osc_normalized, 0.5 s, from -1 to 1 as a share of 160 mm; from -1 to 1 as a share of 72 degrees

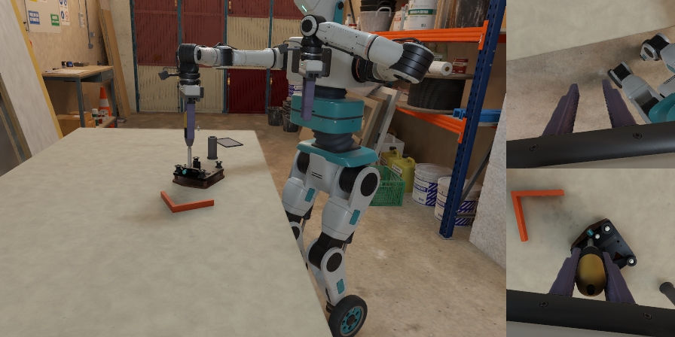R 590 -84 185, 1 -1 -100, -28 -96 1, 34. L 330 200 279, 0 0 -100, -54 -84 0, 40. Base. Camera 1126 1052 491, -55 -77 -32, -82 57 4

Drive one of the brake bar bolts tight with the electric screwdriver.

[-0.003, -0.006, -0.003, 0.000, 0.000, 0.000, 0.62, 0.000, 0.000, 0.000, 0.000, 0.000, 0.000, 0.37, 0.000, 0.000, 0.000]
